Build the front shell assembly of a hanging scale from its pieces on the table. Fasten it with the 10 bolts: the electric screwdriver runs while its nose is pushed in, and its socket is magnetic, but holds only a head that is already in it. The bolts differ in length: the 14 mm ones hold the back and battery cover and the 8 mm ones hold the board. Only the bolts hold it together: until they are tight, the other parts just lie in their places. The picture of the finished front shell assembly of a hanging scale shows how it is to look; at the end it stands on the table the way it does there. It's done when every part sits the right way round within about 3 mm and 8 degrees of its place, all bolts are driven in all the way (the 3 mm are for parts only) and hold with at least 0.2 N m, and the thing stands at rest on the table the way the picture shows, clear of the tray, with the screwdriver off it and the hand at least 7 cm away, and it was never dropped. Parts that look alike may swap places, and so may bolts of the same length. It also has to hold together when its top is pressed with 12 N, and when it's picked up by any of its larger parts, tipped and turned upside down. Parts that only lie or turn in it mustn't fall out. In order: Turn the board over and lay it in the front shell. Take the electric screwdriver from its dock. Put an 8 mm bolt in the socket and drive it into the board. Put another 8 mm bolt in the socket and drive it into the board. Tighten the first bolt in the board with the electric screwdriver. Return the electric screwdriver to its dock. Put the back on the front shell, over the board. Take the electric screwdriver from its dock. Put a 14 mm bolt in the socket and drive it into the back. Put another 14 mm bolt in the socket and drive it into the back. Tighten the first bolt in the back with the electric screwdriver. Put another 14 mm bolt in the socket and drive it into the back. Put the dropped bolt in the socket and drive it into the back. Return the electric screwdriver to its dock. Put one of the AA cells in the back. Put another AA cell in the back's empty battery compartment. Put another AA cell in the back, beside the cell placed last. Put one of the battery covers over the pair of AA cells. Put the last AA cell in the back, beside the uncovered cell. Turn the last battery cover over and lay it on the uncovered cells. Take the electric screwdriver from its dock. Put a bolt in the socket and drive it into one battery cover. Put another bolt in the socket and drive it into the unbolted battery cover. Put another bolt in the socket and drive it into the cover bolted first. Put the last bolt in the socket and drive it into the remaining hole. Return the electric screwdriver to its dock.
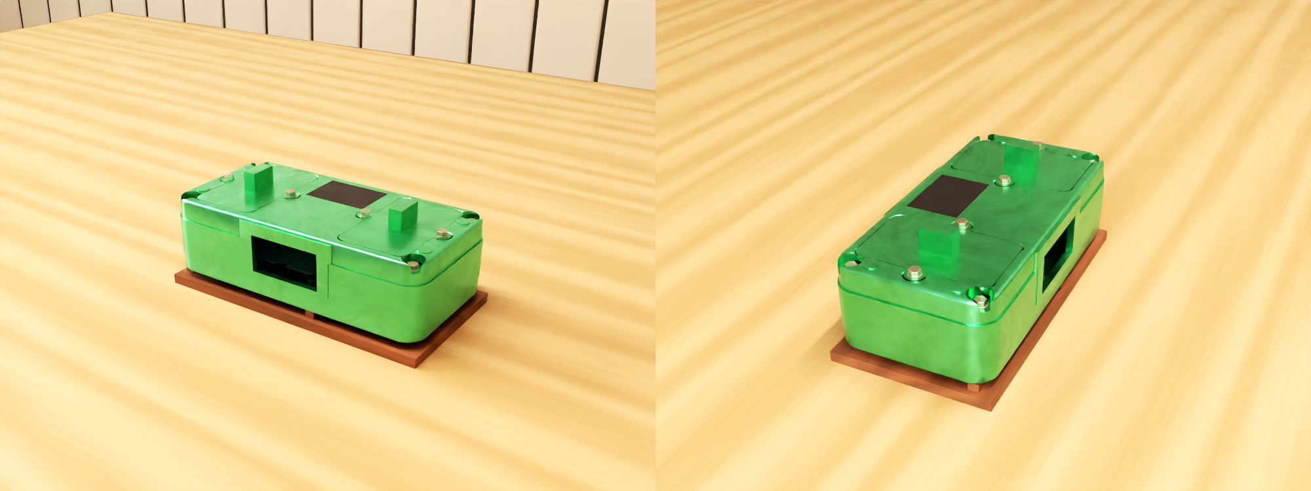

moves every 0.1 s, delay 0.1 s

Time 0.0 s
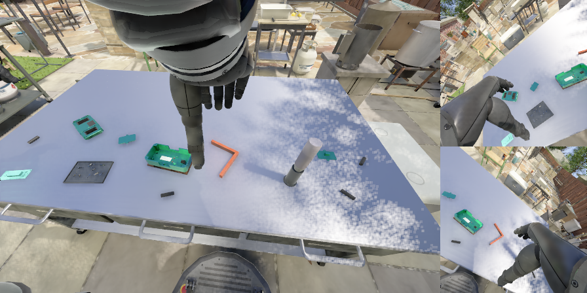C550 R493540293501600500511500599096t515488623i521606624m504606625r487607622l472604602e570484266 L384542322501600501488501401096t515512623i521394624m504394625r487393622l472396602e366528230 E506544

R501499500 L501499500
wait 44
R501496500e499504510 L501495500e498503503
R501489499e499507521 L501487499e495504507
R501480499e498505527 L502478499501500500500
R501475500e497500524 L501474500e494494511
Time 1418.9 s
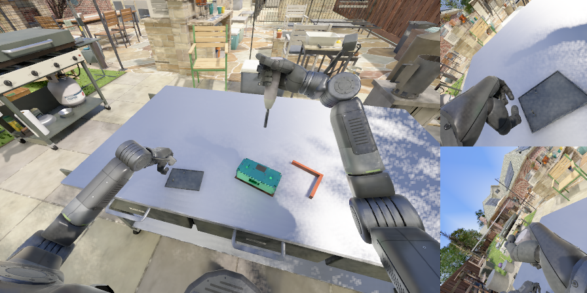C545 R522539364401491486486497599000t537565602i520534573m505533573r492528570l479527569e585590283 L445635355500600502485502401005t518468607i518439608m506456574r490460566l479461560e393611271 E514541

L513507501505478501500
Rr498514481 L516509501506475501500
L517509501506474501500
L516508501506475502500
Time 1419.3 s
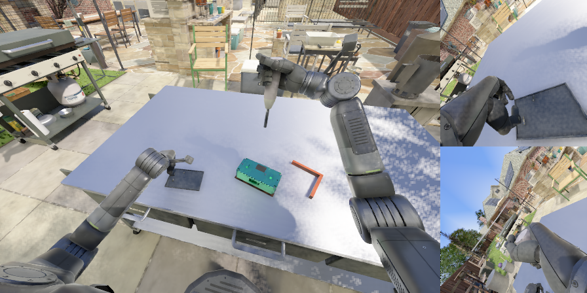C545 R522539364401491486486497599000t537565602i520534573m506533573r492528570l479527569e585590283 L450639356498600509517509402005t518468607i518439608m506456574r490460566l479461560e404619271 E514541

Rl499512478 L514506501505479501500
L511506500504483501500
L507504500503488501500
L504504500501493501500
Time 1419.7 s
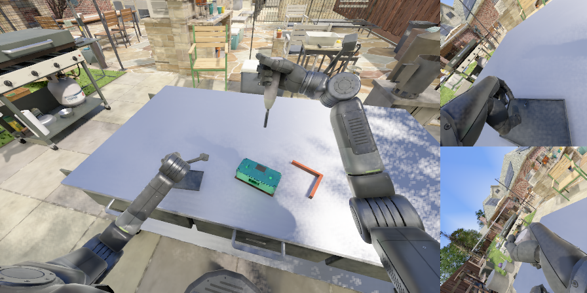C545 R522539364401491486486497599000t537565602i520534573m505533573r491528570l479527569e584590283 L455641357494599514543516411005t518468607i518439608m506456574r490460566l479461560e417625272 E514541

Ri502511480 L502504499
L500502499500499500500
L500500499
hold
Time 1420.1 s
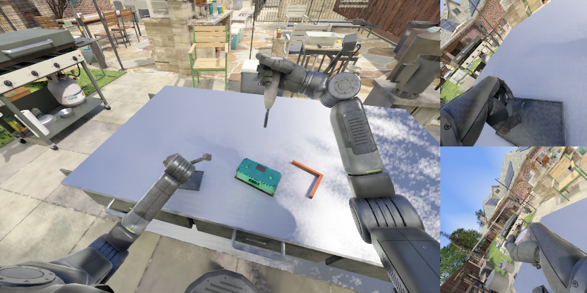C545 R522539364401491486486497599000t537565602i520534573m505533573r491528570l479527569e584590283 L455643357493599515547516413005t518468607i518439608m506456574r490460566l479461560e420626272 E514541

Rl499511479
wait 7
L502502501
Rt497507495 L505506503
Rr498514480 L507509504
L506509504501501500500
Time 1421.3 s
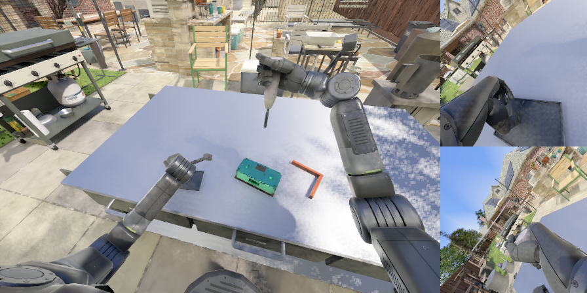C545 R522539364401491486486497599000t537565602i520534573m505533573r491528570l479527569e584590283 L456644358493599514547516413005t518468607i518439608m506456574r490460566l479461560e421627273 E514541

Rt497507496 L504509503
L501508501
L500505499500500500500
hold
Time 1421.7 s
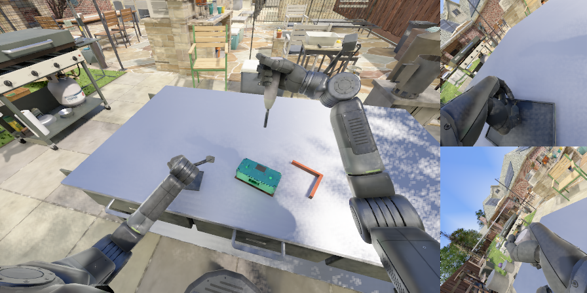C545 R522539364401491486486497599000t537566601i520534573m505533573r491528570l479527569e584590283 L458648359493599515546517413005t518468607i518439608m506456574r490460566l479461560e422627272 E514541

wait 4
Lt500499500
Lt500495500i501505501
L501501498
L501501497499500500500
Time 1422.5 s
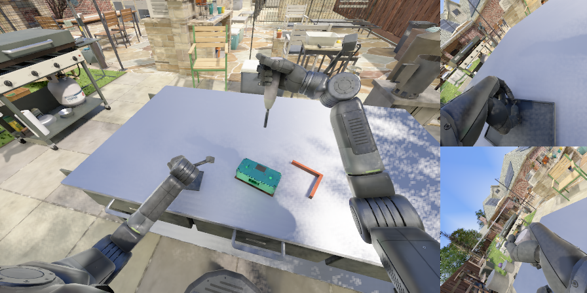C545 R522539364401491486486497599000t537565601i520534573m505533573r491528570l479527569e584590283 L458649360493599515546517413003t518466607i518439608m506456574r490460566l479461560e422627272 E514541

L502502496i500505500
L502502496497500499500i500504501
L502502496496500498500t500499500i500504501
L502502496495500497500t500498500i500503501
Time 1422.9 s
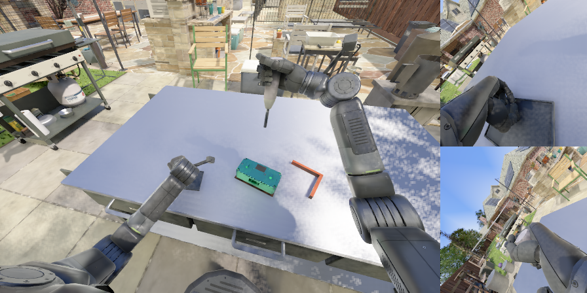C545 R522539364401491486486497599000t537565601i520534573m505533573r491528570l479527569e584590283 L458649359493599514546516413000t518462607i519446607m506456574r490460566l479461560e423627272 E514541

L501502496494500497500t500496500
L501502497493500496500t500495500i500501501
L501502497492500496500t500500499i500500501
L501501498494500497500i500499500
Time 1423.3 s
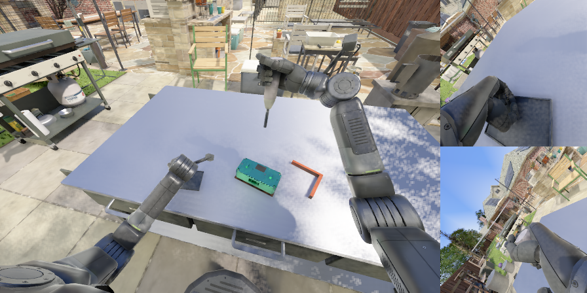C545 R522539364401491486486497599000t537565601i520534573m505533573r491528570l479527569e584590283 L459649358497600507547507412000t518460607i519448608m506457574r490460566l479461560e424627273 E514541

Lt500503499i500497500
Lt500503500i499495500
Li499494500
Li499494501
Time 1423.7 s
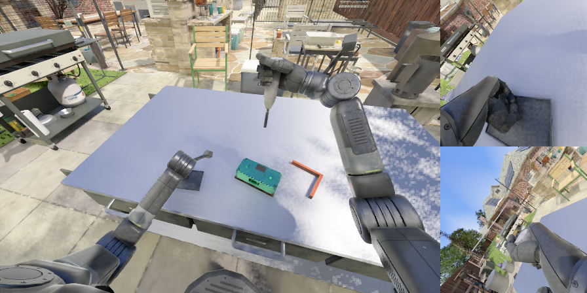C545 R522539364401491486486497599000t537565601i520534573m505533573r491528570l479527569e584590283 L459649358500600502547502412000t518463606i519447607m506456574r490460566l479461560e424627275 E514541

Lt500498500i499498502
Ri501511480 Lt500494500i500502502
Rr498514481 Li500503502
Lt500495500i500504501
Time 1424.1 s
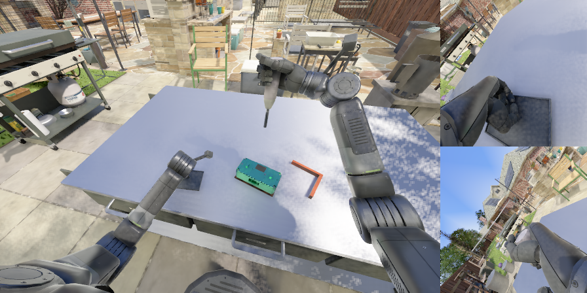C545 R522539364401491486486497599000t537565601i519534573m505533573r491528570l479527569e584590283 L459649358500600502547502412000t518462607i519445607m506456574r490460566l479461560e424627275 E514541

Lt500500499i500501500
Rt497507496l499512478 Lt500498498i500503499m500500498r500500498l500500498
Ri502511480 Lm500500497r500500497l501500497
L500501498m500500497r500500497
L501499497t501497499m500500497r500500497l501500497
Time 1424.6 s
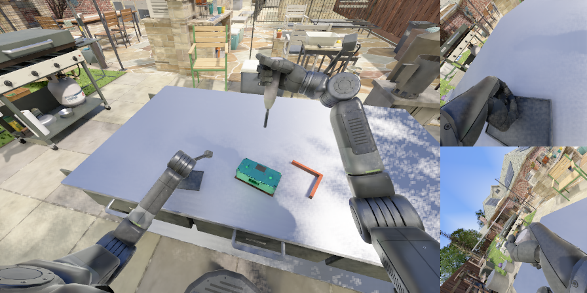C545 R522539364401491486486497599000t537565602i519534573m505533573r491528570l479527569e584590283 L459649358500600502547502412000t517459606i519447608m506456572r490460564l479461558e425627275 E514541

L501496497m500500497r500500497
L500494498m500500497r500499498l500499498
L499494499r500499498
hold
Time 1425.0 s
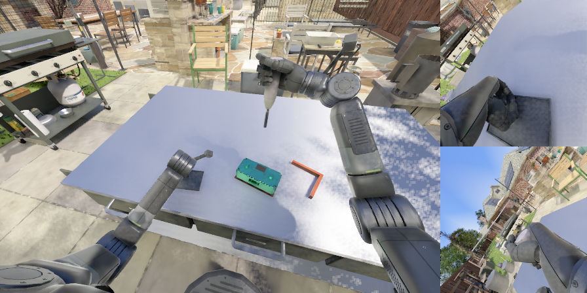C545 R522539364401491486486497599000t537565602i519534573m505533573r491528570l479527569e584590283 L459648357500600501547501412000t518458606i519447608m506456568r490459561l479460555e425627275 E514541

hold
hold
hold
hold
Ri503511480l500512478
Rr499514481
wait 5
Rl499512478
hold
hold
hold
hold
L500497499t500498499
L500493499t500501499i500500499m500500502r500500502l500500502
Ri502511480r498514480 L498488498t500505500i500496500m500500505r499500503e496496505
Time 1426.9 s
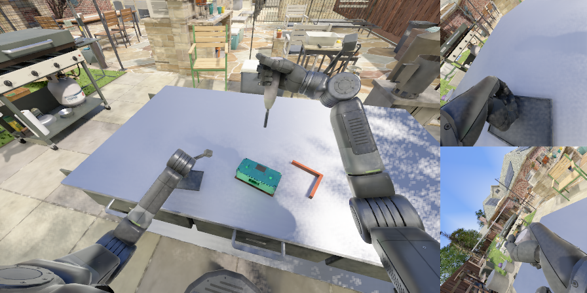C545 R522539364401491486486497599000t537565602i520534573m505533573r492528570l479527569e584590283 L459647357500600501547501412000t518458606i519447608m506456568r490459560l479460554e425627275 E514541

L494483494500502500500t500506500i499495500m500500505r500500504
L487480488500503500500m500500505l500500502
Rl498511479 L477480480500505500500m500500502r500500502
L471481476500506500500i500499500r500500502l500500502
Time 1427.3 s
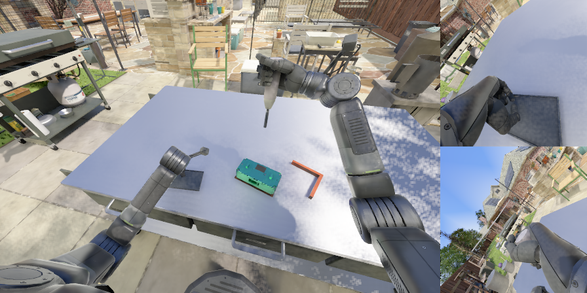C545 R522540364401491486486497599000t537565602i519534573m505533573r491528570l479527569e584590283 L455641354500600502544501410000t517464606i518442608m507457574r490459564l479460557e421625275 E514541

L471484475500507500500
L477487478500506500500r500501501
Rl499512479 L485491484499504500500l500501501
R501498499 L492495491499502500500
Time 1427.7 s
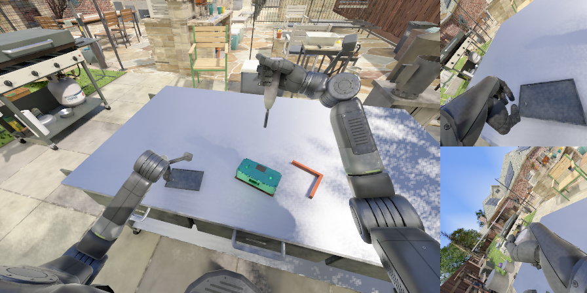C545 R522539364401491486486497599000t537565602i519534573m505533573r491528570l479527569e585590283 L445635345500600502536501407001t517465606i518441608m507457574r490460566l478460559e410624268 E514541

hold
hold
Rl499512478 L500498499l501500500
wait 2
Rl500512478
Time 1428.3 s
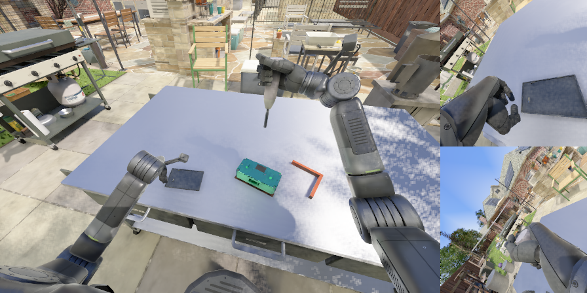C545 R522539364401491486486497599000t537565602i519534573m505533573r491528570l479527569e585590283 L443634344501600501535501406001t517465606i518441608m507457574r490460566l479461559e407623266 E514541

hold
hold
hold
hold
hold
Rl499512478
hold
hold
Rr498514481
hold
hold
hold
hold
Rt497508496
hold
Rl499511479
hold
hold
hold
hold
hold
hold
hold
Rt496509494
hold
hold
hold
hold
hold
Rt497508495
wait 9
Lt500501500i500498500
L501500499501499500500t500505501i499495500
L501502500501497500500
L501507502500493500500t500503500
L501511504500488501500
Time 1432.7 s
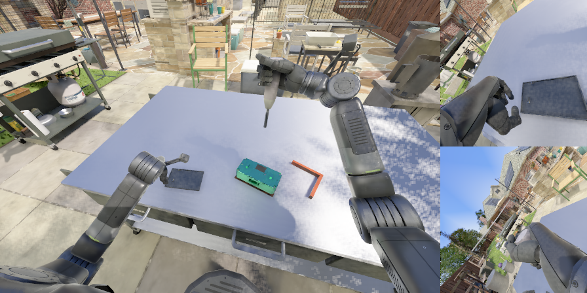C545 R522539364401491486486497599000t537565602i519534573m505533573r491528570l479527569e585590283 L444635344501600502537501407007t517469607i518437608m507457574r490460566l479461559e408623265 E514541

L502513505500486500500
L502513506500485500500
L502512504500488500500
Rl499512478 L501510502500493501500
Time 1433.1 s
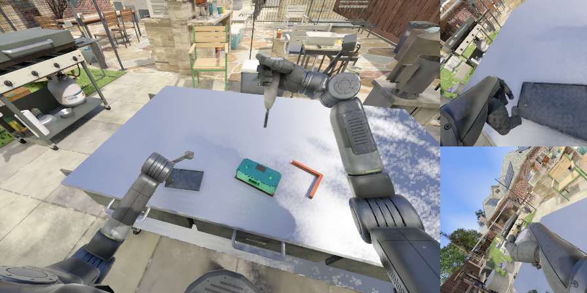C545 R522539364401491486486497599000t537565602i519534573m505533573r491528570l479527569e584590283 L444641347500600501555501417008t517469606i518437608m507457574r490460566l479461559e414626267 E514541

L500506500500497501500
hold
Rr499514480
hold
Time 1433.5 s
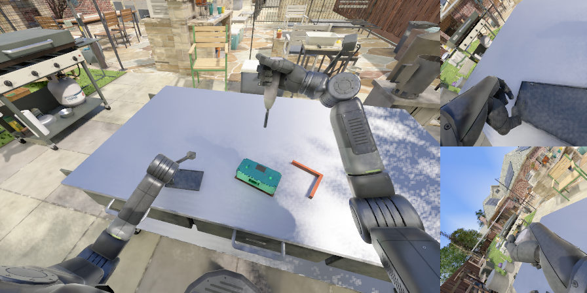C545 R522539364401491486486497599000t537565602i519534573m505533573r491528570l479527569e584590283 L444644347499600501559501419008t517469606i518437608m507457574r490460566l479461559e416627267 E514541

hold
Ri502511481
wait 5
Rl500512478 L501499500
L504503502501499500500
L507506503501497500500
Rr498514481 L508509504
L506509504500497500500
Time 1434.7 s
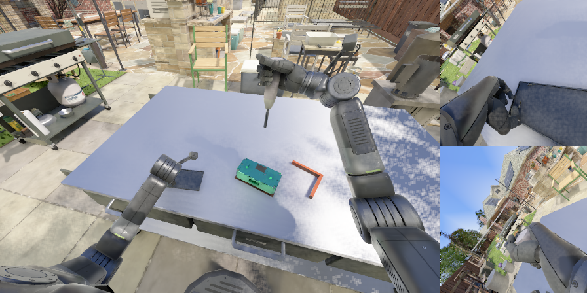C545 R522539364401491486486497599000t537565602i519534573m505533573r492528570l479527569e585590283 L445645348499600501560501420008t517469606i518437608m507457574r490460566l479461559e418627267 E514541

L504509502e501500500
Rm500510482l499512478 L501507499
hold
hold
